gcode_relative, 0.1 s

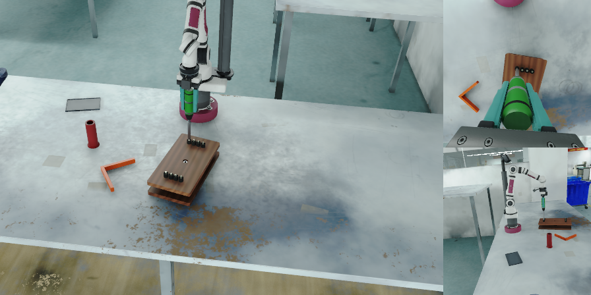R 316 9 231, 1 0 -100, 17 99 0, 34. Camera 1758 244 1191, -79 -6 -62, -11 99 4

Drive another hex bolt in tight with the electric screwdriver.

G91 G1 X0.9 Y0.0 Z2.4 A0.0 B0.0 C0.0 S0.0
